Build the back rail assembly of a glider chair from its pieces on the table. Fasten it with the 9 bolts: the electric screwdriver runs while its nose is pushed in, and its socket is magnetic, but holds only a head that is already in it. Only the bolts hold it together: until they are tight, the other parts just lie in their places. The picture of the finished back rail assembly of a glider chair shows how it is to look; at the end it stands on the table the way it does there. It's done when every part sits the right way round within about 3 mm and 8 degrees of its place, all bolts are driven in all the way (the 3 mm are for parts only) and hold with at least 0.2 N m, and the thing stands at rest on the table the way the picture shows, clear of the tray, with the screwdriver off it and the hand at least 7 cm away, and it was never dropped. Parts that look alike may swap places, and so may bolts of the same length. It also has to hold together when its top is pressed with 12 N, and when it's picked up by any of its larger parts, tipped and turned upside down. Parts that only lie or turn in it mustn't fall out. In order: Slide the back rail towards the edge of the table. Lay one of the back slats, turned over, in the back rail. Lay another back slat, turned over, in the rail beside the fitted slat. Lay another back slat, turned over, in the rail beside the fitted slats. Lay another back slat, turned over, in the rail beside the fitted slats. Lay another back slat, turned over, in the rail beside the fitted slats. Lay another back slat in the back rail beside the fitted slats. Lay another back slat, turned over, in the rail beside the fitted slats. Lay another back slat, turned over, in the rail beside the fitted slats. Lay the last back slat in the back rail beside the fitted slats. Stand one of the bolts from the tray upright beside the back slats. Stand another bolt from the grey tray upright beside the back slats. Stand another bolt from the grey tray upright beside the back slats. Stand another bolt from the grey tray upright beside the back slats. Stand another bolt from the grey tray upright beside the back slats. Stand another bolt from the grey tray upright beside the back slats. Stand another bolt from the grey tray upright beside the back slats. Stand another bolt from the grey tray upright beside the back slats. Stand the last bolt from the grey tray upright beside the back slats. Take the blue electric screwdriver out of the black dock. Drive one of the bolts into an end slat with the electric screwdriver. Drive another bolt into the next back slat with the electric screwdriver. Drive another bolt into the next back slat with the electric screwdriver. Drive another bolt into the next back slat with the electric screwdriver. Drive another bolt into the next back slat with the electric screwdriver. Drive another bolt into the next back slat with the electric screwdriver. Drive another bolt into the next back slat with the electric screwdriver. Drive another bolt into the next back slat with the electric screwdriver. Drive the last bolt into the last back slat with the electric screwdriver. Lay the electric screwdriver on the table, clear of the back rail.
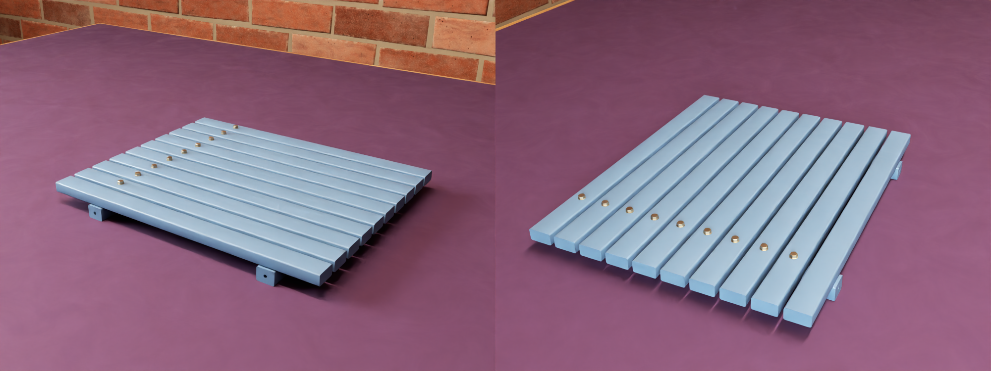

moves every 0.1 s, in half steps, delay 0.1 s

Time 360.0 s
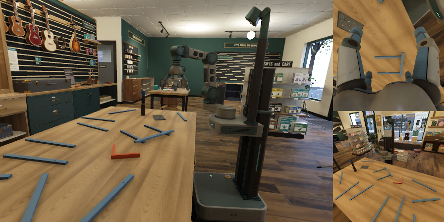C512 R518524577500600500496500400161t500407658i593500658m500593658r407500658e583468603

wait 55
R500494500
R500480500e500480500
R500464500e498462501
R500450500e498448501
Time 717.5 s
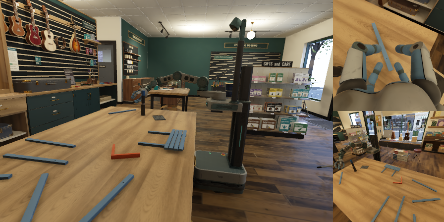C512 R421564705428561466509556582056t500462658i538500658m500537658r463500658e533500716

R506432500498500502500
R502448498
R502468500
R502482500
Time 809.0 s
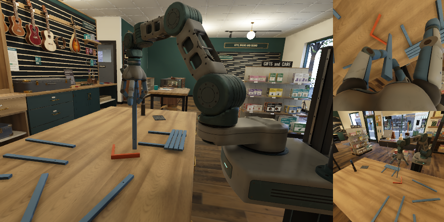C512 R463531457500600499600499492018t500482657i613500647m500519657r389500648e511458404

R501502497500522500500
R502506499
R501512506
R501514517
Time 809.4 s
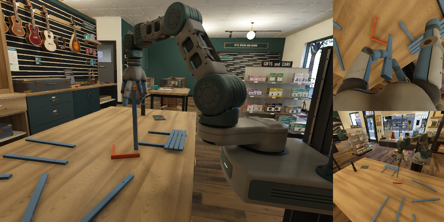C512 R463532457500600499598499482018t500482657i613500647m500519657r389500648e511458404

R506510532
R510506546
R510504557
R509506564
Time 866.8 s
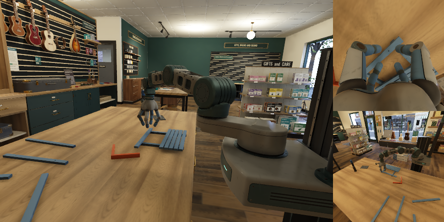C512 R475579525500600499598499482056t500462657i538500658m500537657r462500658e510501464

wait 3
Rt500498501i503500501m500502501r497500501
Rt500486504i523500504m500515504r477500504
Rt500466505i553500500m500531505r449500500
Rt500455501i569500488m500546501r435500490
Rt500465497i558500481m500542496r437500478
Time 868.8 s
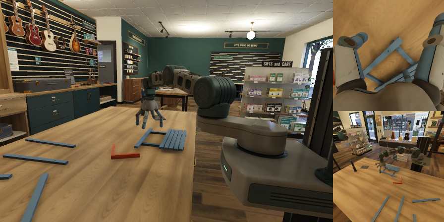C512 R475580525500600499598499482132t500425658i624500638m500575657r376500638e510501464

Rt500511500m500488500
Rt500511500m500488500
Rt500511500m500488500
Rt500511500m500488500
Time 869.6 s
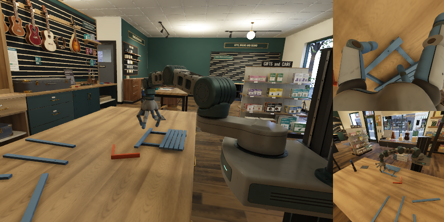C512 R475580525500600499598499482073t500454658i624500638m500546658r376500638e510501464

Rt500511500m500488500
Rt500506498i499500501m500491498r501500501
Rt500513495i496500503m500481493r504500503
Rt500517493i493500506m500474489r506500505
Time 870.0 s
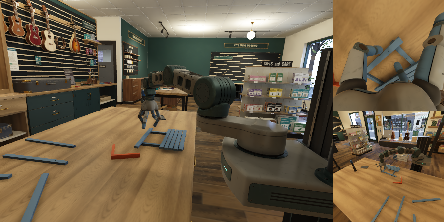C512 R475580525500600499598499482047t500467657i624500638m500533657r377500638e510501464

R500502500t500513496i493500506m500481493r507500505
R500504500t500491504i503500497m500512505r496500497
R500506500i506500495
R500508500r495500496
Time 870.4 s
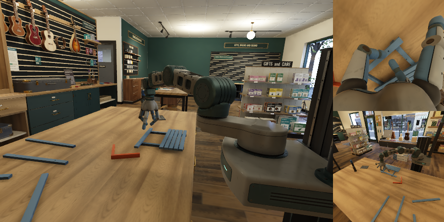C512 R475580525500600499598499482028t500474655i620500642m500521653r379500641e510502464

R502514499
R502522499m500502501
R500530500
R500534500
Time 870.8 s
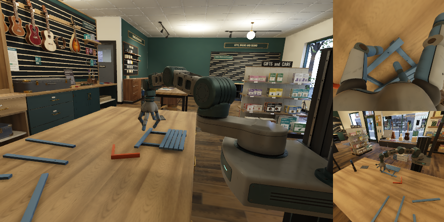C512 R476584525500600499598499482046t500468657i624500638m500532657r376500638e510504465

R500530500e497520497
R499524498
R498516501
R500512500
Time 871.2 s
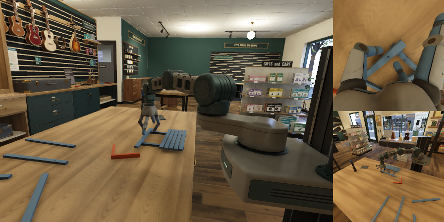C512 R476590525501600499598499482046t500468657i624500638m500532657r376500638e510508465

hold
R500500500
hold
hold
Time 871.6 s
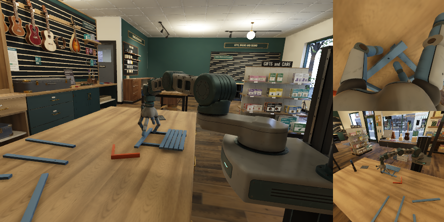C512 R476591525500600499598499482046t500468657i624500638m500532657r376500638e510508465

hold
hold
Rt500504500m500495500
R499498498
Rt500504500m500495500
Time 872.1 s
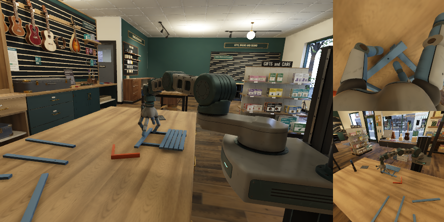C512 R476591525500600499598499482040t500470657i624500638m500529657r376500638e510508465

Rt500504500m500495500
Rt500504500m500495500
Rt500504500m500495500
Rt500504500m500495500
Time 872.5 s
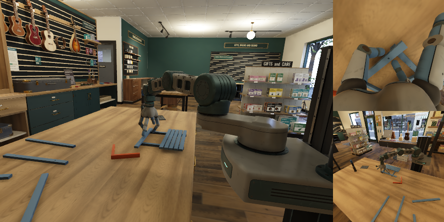C512 R475591525500600499598499482030t500475657i624500638m500524657r376500638e510508465

Rt500504500m500495500
Rt500505500m500495500
Rt500505500m500495500
Rt500505500m500495500
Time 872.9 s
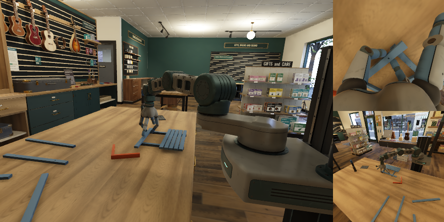C512 R475591525500600499598499482019t500480658i624500638m500518658r376500638e510508465

Rt500501499m500498499
Rt500502498i497500503m500495497r504500504
Ri495500504r505500505
Rt500505499i495500505m500494498r507500506
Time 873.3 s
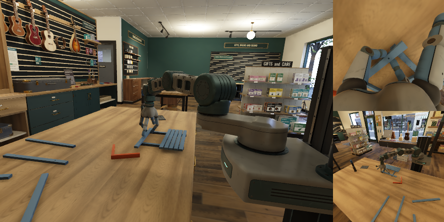C512 R475591525500600499598499482018t500481657i622500640m500517657r379500641e510508465

Ri495500504r504500503
Ri494500505
Ri496500503r503500502
R498498501i497500502m500493497r505500504
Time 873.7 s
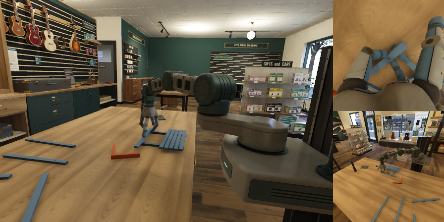C512 R475591525500600499598500482018t500482658i616500645m500518658r384500644e510508465

R498496501
R500490500i497500502
R500480500i497500502r502500501
R499472498r500500499
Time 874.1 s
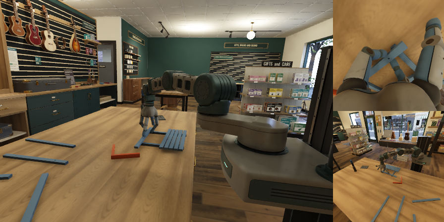C512 R475588525500600500598500482018t500482658i613500647m500518658r388500648e510506465

R500462496r501500500
R500450489
R497440484r501500501
R495436478
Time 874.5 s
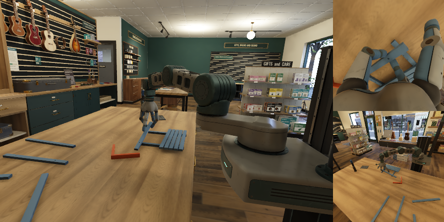C512 R475578523500600500598500482018t500482658i612500648m500518658r388500647e509499462

R496436471
R494436468
R492436466
R493438464
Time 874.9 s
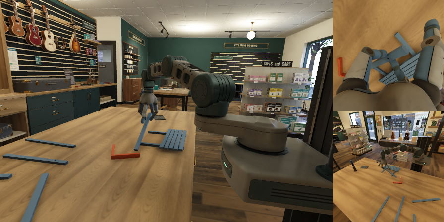C512 R473565517500600500598500482018t500482658i612500648m500518658r389500648e509489455

R494442461e496464460
R493444455
R490448452
R491452449
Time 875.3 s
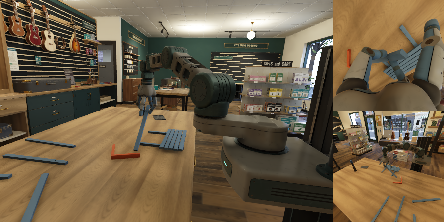C512 R472553508500600500598500482018t500482658i612500648m500518658r389500648e508480446

R492454447
R490456443
R489458441
R488464439
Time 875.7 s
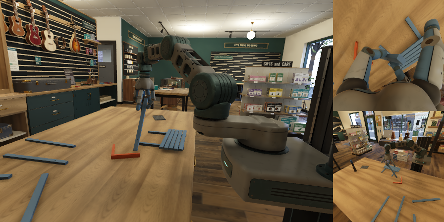C512 R470543496500600500598500482017t500482658i612500648m500518658r389500648e508472435

R488470438
R487472436
R488476433
R488480433
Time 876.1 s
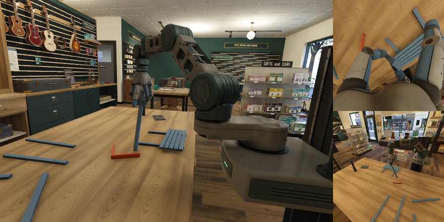C512 R467537482500600500598500482017t500482658i612500648m500518658r389500648e508466424

R489486435
R488490438e502488451
R489494441
R491498445
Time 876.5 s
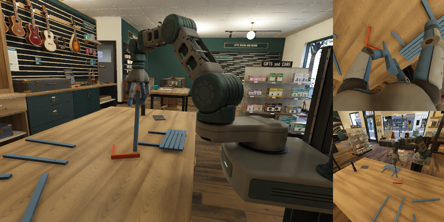C512 R465534469500600500598500482017t500482658i612500648m500518658r389500648e509462413

R492500449
R492498453
R493492459
R494486472
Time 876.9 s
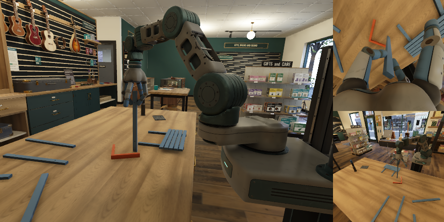C512 R463533458500600500598500482017t500481658i612500648m500518658r389500648e510459405

R498484486
R498486496500492500500
R500494500500476500500
R501498502500456500500
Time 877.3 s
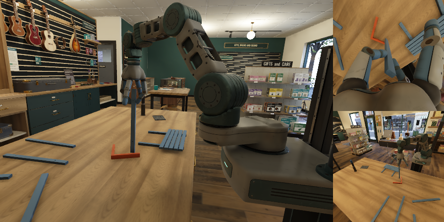C512 R463531457500600500600500494017t500481658i612500648m500518658r389500648e511458404

R501500502500434500500
R501500502500418500500
R500500500500406500500
R500500500500400500500
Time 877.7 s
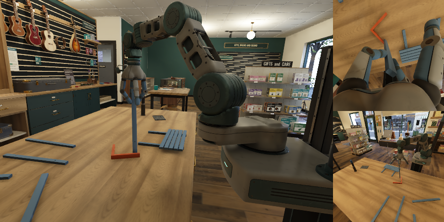C512 R463531457500600500589500546017t500481658i612500648m500518658r389500648e511457404

R501498502500400500500e501502502
R501500502500400500500
R500500500500400500500
R500498500500418500500
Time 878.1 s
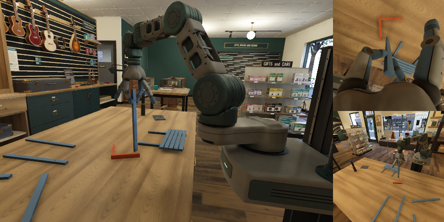C512 R463531457500600500534499594017t500481658i612500648m500518658r389500648e512457404

R500498500499458498500
hold
R500500500500500500500
hold
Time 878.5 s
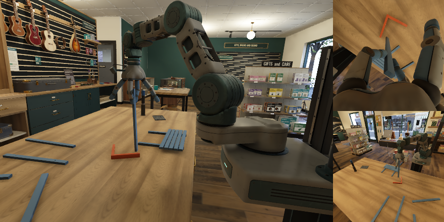C512 R463531457501600500515500599017t500481658i612500648m500518658r389500648e511457405

hold
R500500500500500500500
R500500500500498500500
R500498500500470500500
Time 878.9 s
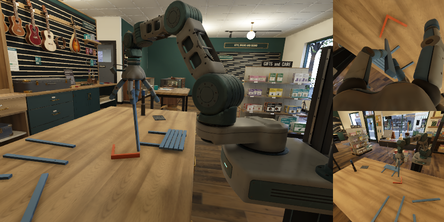C512 R463531457500600500515500599017t500481658i612500648m500518658r389500648e512457405

R500498500500430500500
R500500500500406500500
R500500500500400500500
R500500500500402500500
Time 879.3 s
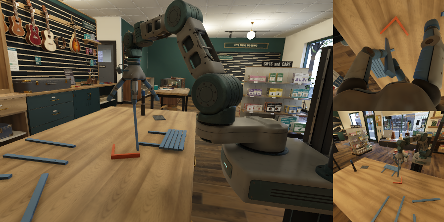C512 R463531457500600501455499589017t500481658i612500648m500518658r389500648e512456405

R502500499500406500500e500500500
R500500500500412500500
R499498498500420500500
R501498502500434500500
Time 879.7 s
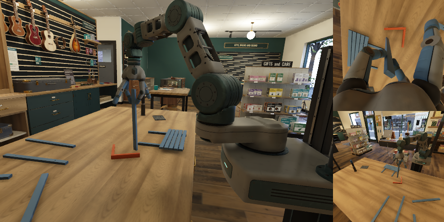C512 R463531457499600500410499543017t500481658i612500648m500518658r389500648e512455406

R500500500500448500500
R499502498501468497500
R500506496
R501510502500498500500
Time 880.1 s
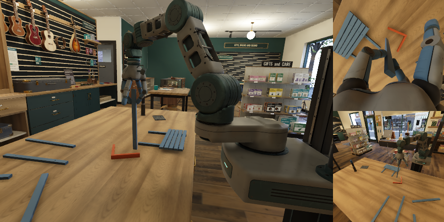C512 R463531457500600501402500518017t500481658i612500648m500518658r389500648e512455406

R502512510
R505510526
R508506538
R511504550
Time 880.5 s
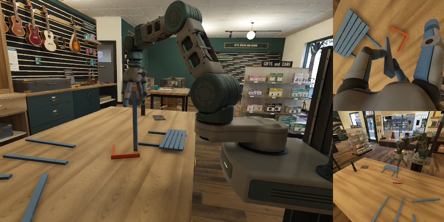C512 R464533462500600500402500518017t500481658i612500648m500518658r389500648e512456409

R513506560
R511510565m500494497
R512514567
R510520568
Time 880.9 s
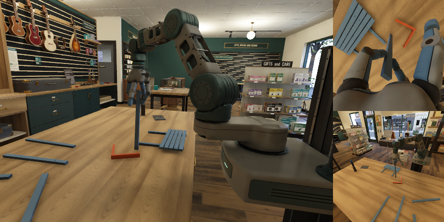C512 R467535475500600500402500518017t500482658i612500648m500517658r389500648e511459419

R509522568
R510526568
R511530565
R512534562
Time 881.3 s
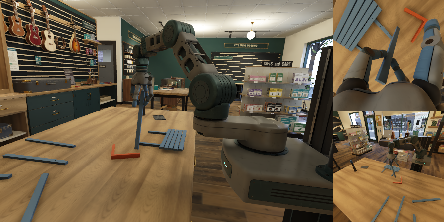C512 R469540490500600500402500518017t500482658i612500648m500517657r389500648e510465431

R512540561e495538548
R512542561
R512544556
R509548555m500495498
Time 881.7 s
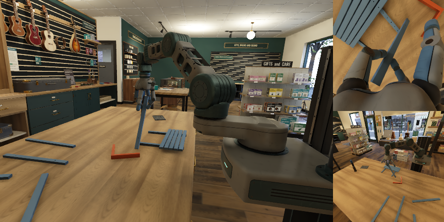C512 R471548503500600500402500518016t500482658i612500648m500517657r389500648e509473442

R508552551
R506552548
R505552546
R506554543
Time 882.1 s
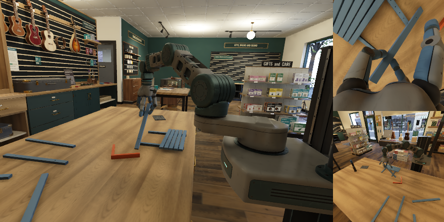C512 R473560514500600500402500518017t500482658i612500648m500517658r389500648e509482452

R506558539
R506560534
R507560530
R505558522
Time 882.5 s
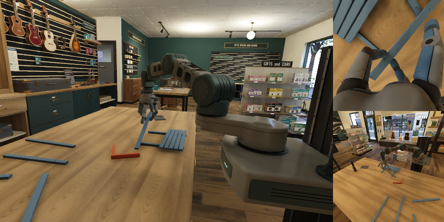C512 R474572521500600500402500518017t500482658i612500648m500517658r389500648e510491460

R503556516
R503552512
R503548512
R502540510
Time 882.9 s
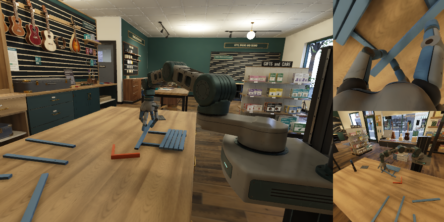C512 R475583524500600500402500518017t500482658i612500648m500517658r389500648e510499464

R501532506
R499524503
R500520500
R500516500
